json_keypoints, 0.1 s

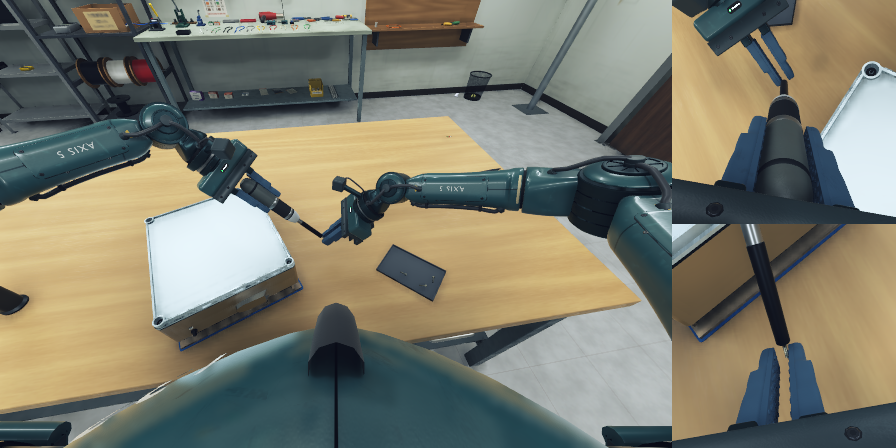R 486 20 68, 0 66 -75, 100 0 0, 10. L 486 141 193, 2 -64 -77, -71 53 -46, 29. Base. Head 0 48. Camera 108 0 535, 67 0 -74, 0 -100 0
{"right": {"points": [486.3, -59.3, 157.9, 471.3, 20.1, 68.0, 500.9, 20.2, 68.0]}, "left": {"points": [484.4, 218.6, 284.7, 468.9, 154.4, 181.5, 503.9, 128.2, 204.3]}, "base": [0.0, 0.0, 0.000], "head": [0.000, 0.835]}

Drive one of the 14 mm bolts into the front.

{"right": {"points": [486.6, -59.0, 158.1, 471.3, 20.3, 68.1, 501.1, 20.5, 68.1]}, "left": {"points": [483.8, 218.8, 285.9, 473.2, 150.7, 186.1, 498.3, 131.9, 202.5]}, "base": [0.1, 0.0, 0.000]}
